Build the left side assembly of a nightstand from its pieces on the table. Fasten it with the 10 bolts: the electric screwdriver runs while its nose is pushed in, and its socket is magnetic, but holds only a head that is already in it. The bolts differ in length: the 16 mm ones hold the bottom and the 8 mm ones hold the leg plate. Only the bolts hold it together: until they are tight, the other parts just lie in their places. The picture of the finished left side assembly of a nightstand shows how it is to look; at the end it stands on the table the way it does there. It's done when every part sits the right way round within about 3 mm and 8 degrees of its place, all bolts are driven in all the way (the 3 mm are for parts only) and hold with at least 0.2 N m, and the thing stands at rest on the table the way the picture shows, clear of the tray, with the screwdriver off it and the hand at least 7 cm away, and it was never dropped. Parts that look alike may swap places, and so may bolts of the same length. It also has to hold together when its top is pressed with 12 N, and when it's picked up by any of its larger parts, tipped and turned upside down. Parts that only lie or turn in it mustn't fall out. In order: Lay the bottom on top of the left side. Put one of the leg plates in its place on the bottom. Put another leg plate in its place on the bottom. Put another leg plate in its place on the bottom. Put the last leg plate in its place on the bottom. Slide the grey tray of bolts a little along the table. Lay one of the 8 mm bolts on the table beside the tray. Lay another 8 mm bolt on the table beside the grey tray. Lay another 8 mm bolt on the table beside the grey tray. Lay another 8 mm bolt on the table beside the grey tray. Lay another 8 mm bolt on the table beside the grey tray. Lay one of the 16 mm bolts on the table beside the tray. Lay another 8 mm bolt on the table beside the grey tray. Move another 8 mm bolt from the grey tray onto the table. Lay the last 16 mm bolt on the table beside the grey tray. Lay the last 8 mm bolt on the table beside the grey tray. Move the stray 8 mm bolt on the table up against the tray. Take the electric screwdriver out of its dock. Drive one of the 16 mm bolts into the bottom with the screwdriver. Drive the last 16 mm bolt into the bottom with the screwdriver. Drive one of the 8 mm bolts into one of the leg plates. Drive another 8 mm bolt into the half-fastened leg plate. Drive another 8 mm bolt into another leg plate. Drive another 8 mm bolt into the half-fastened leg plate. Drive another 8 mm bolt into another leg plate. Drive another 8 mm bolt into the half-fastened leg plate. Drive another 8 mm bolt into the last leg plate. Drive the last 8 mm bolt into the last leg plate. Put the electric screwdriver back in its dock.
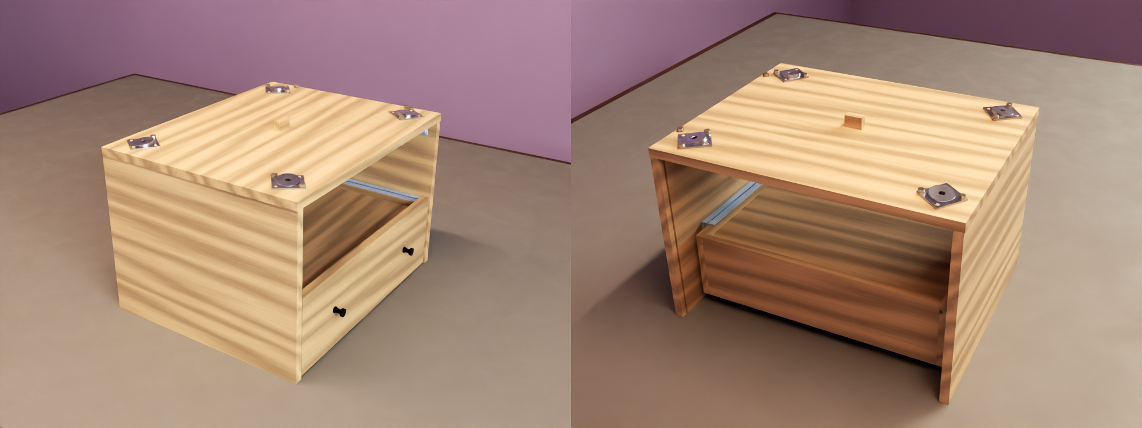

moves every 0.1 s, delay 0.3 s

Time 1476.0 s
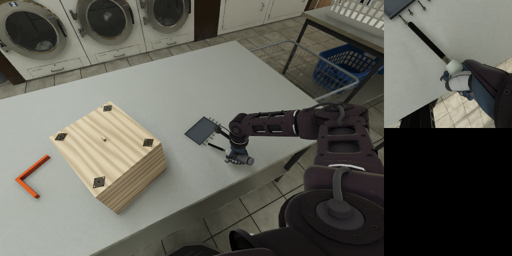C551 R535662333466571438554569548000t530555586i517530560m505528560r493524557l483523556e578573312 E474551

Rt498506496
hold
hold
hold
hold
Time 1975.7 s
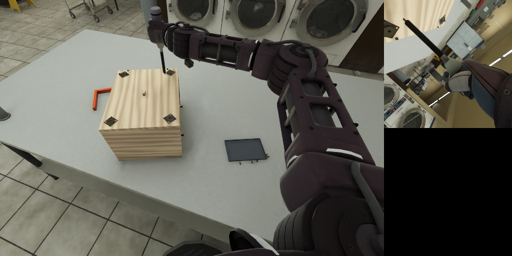C551 R475565410508509599401515506000t530553586i517530559m505529559r492526555l482525554e550550329 E474551

R504500512500500501500i500509487
R504501515r499510490
R504501515
R504501514
R505500513i501509487
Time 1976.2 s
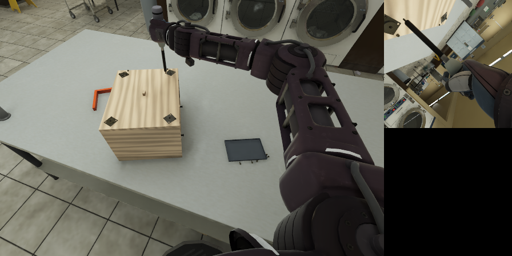C551 R476565413508509599401514506000t530553586i517530559m505529559r492525555l482525554e550551330 E474551

R503502509
R502503505
R501502501500500500500
Rl500509485
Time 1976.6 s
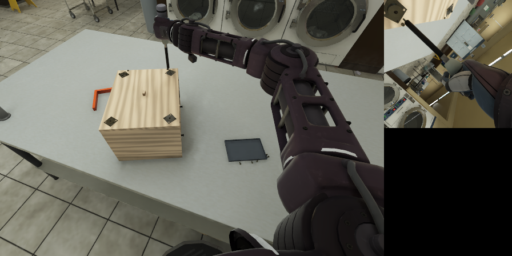C551 R478566420508509599401514506000t529553586i516530559m505529559r492525555l482525554e546551330 E474551

hold
hold
Rr499510490
hold
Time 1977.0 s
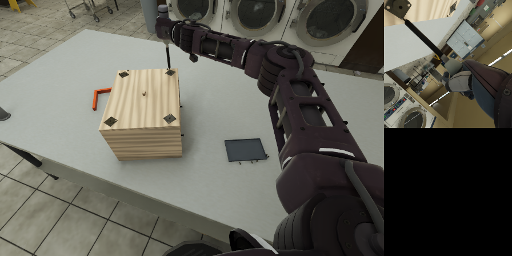C551 R479567422508509599401514506000t529553586i516530559m505529559r492525555l482524554e545552330 E474551

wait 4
Rl500509486
R500499499
R500500499
R499501498
R499500498
R499500498
R500500498
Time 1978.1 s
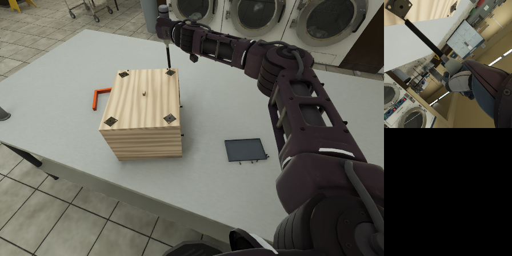C551 R479568422508509599401514506000t529553586i516530559m505529559r492525555l482524553e545552330 E474551

R500500498
R500500498
R499501498
R499503498500500500500i502509487
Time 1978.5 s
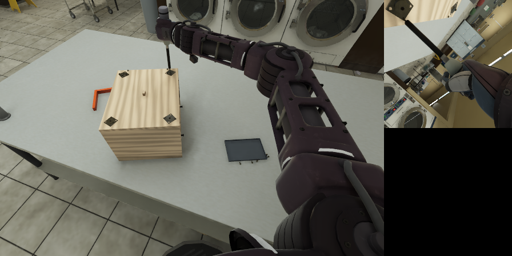C551 R479568422508509599401514506000t529553586i516530559m505529559r492525555l482524553e545552330 E474551

R499499499
R499498499
Ri501509487
hold
Rl501509486
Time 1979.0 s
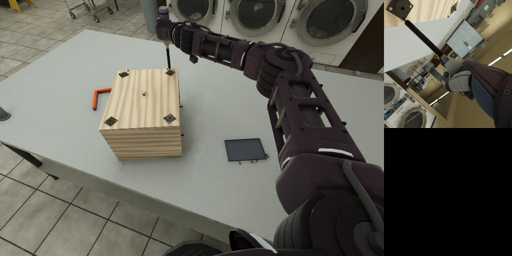C551 R479568422508509599401514506000t530553586i517530559m505529559r492525555l482524553e545553331 E474551

hold
hold
Rl500509486
hold
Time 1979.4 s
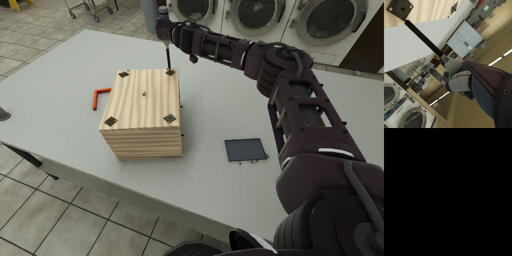C551 R479568422507509599401514506000t530553586i517530559m505529559r492525555l482525554e545552330 E474551

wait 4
R499499498
R499500498
hold
R499500498
R499500497i500509487
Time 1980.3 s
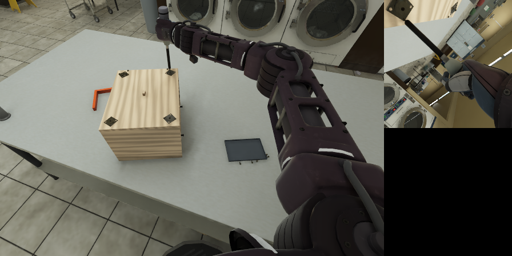C551 R479569422508509599401514506000t530553586i517530559m505529559r492525555l482525554e545553330 E474551

hold
R500499498
R500499498500500501500l499509486
R501500499i501509487
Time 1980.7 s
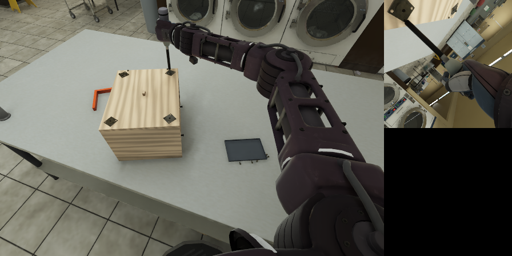C551 R479569422507509599401514506000t530553586i516530559m505529559r492525555l482525554e545553330 E474551

hold
hold
R499500500
R498500500
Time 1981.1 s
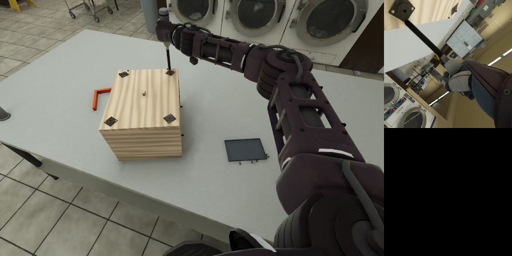C551 R479569422507509599401513506000t529553586i516530559m505529559r492525555l482524554e546554330 E474551

R498499499
R497499498
hold
R498499497m500510492l500509487
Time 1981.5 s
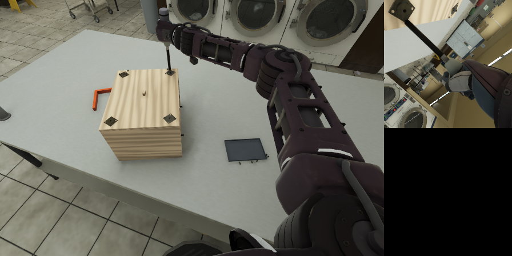C551 R479570422507509599401513506000t529553586i516530559m505529559r492525555l482524553e545554331 E474551

R499499497
R500499498
R500499499
hold
Rr500510490
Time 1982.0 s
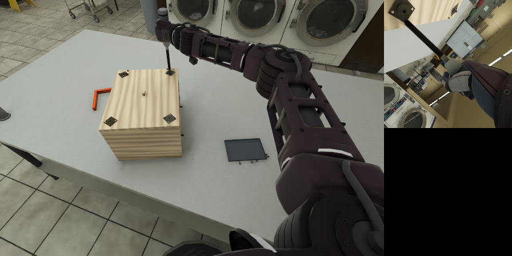C551 R479569422507509599401514506000t529553586i516530559m505529559r492525555l482525554e545554330 E474551

hold
Rl501509486
Rr499510490
Rm499509491
Rl500509486e500516499
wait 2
R499501498m500509491
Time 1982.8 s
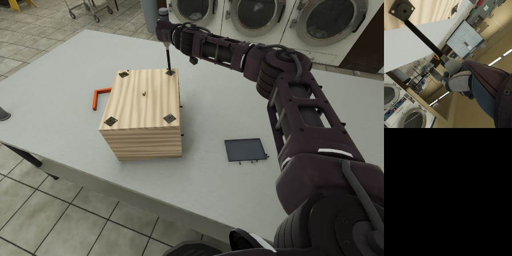C551 R479570422507509599401513506000t529553586i516530559m505529559r493526555l482525554e545554330 E474551

hold
R499502499i502509487r498510490
R499503499
hold
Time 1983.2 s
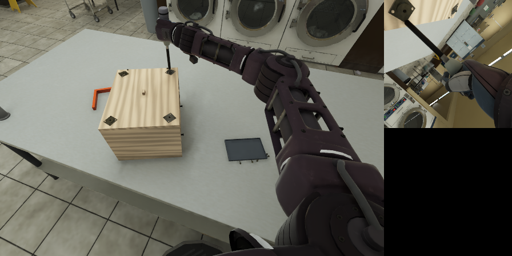C551 R479569422507509599401513506000t529553586i516530559m504529559r493525555l482525554e545557330 E474551

Ri501509487
R499503499l499509486
hold
hold
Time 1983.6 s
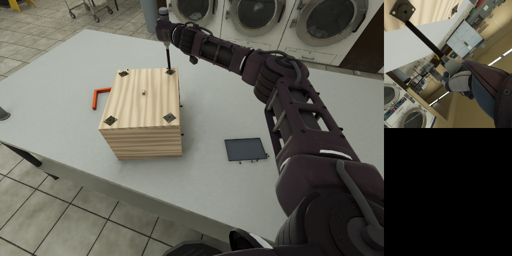C551 R479569422507509599401513506000t530553586i517530559m504529559r492525555l482525554e545557330 E474551

R499503499
hold
hold
R498503499
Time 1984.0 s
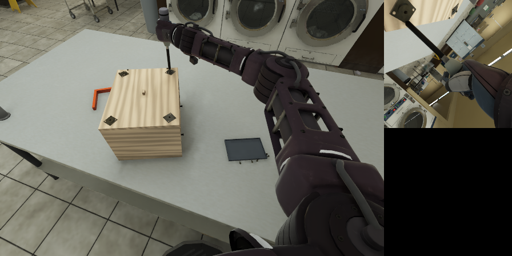C551 R479569422507509599401513506000t530553586i517530559m504529559r492525555l482525554e545557330 E474551

R498504499r499510490l500509486
Rm500509491
hold
hold
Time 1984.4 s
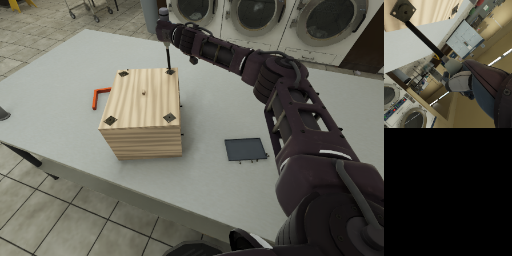C551 R479569422507509599401513506000t530553586i517530559m504529559r492525555l482525554e545557330 E474551

Rr500510491
hold
R499503498
hold
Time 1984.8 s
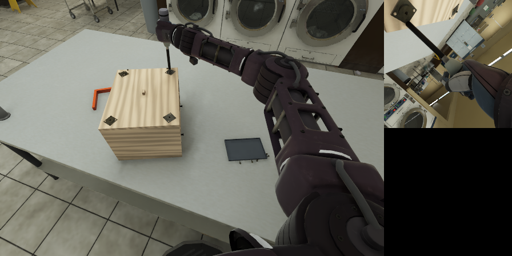C551 R479570422507509599401513506000t530553586i517530559m505529559r492525555l482525554e545557330 E474551

R499504499r499510490
hold
hold
Rl500509485
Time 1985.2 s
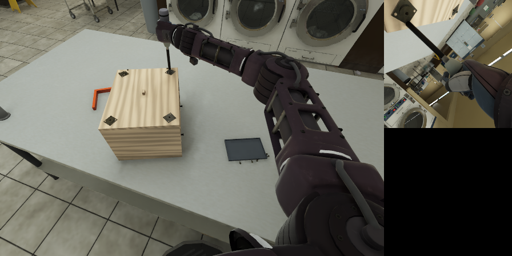C551 R479570422507509599401513506000t530553586i517530559m505529559r493526555l482525554e545558330 E474551

hold
hold
hold
hold
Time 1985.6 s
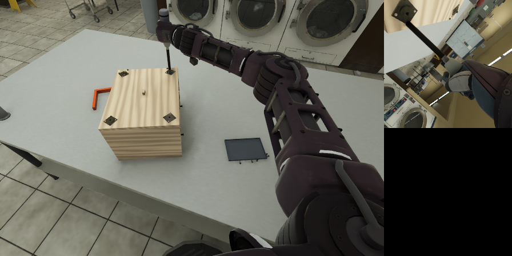C551 R479570422507509599401513506000t530553586i517530559m505529559r493525555l482524553e545558330 E474551

Rr498510490
Rl501509486
hold
Re498516497
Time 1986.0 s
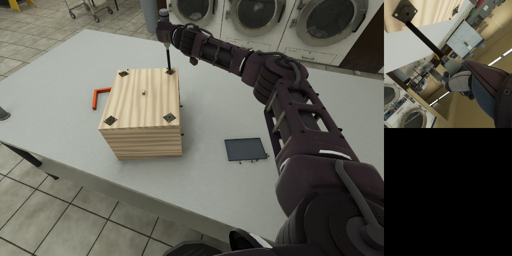C551 R479570422507509599401513506000t530553586i517530559m505529559r493525555l482524553e545558330 E474551

Ri500509487
R499504499
Rr499510490
hold
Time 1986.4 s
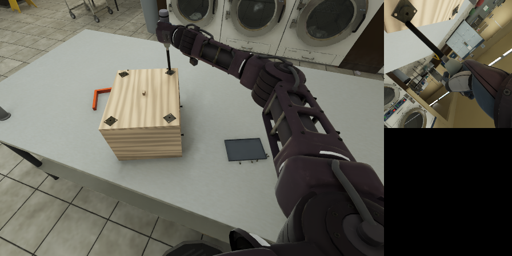C551 R479571422507509599401513506000t530553586i517530559m505529559r492525555l482525554e545560330 E474551

Ri501509487l500509485
hold
hold
R499504499
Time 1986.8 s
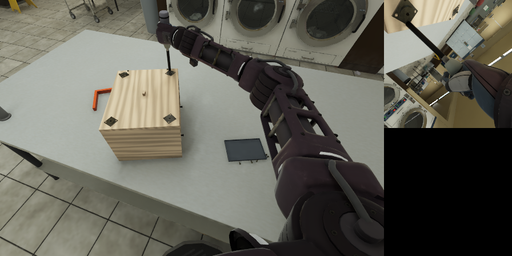C551 R479571422507509599401513506000t529553586i516530559m505529559r492525555l482525554e544562330 E474551

hold
hold
hold
Rl500509486
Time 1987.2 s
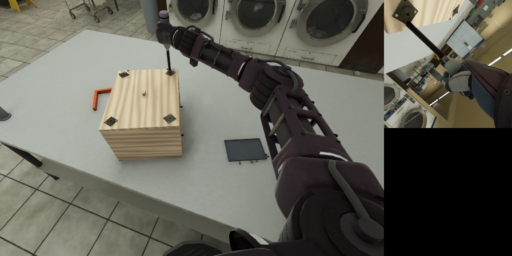C551 R479571422507509599401513506000t529553586i516530559m505529559r492525555l482525554e544562330 E474551

hold
Rr500510490
hold
R498502499
R498498499r499510490
R498494498
R498489496i502509487
R498486495
R499487494
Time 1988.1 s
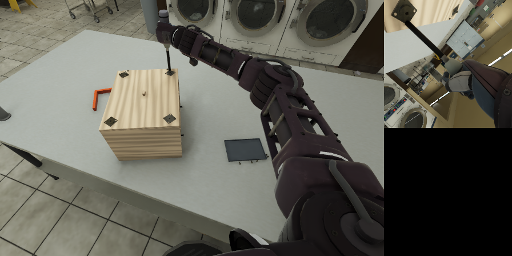C551 R479571422507509599401513506000t529553586i516530559m505529559r493526555l482525554e544562330 E474551

Rl499509486
hold
Ri501509487
R499499499
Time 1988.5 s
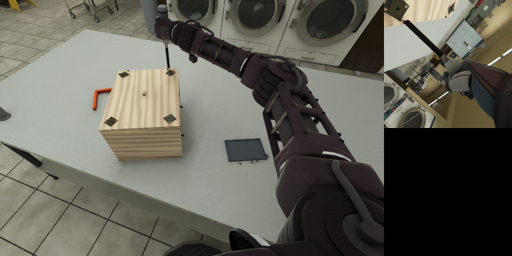C551 R479567421507509599401513506000t530553586i517530559m505529559r493526555l482525554e546560330 E474551

Rr498510490
hold
hold
hold
hold
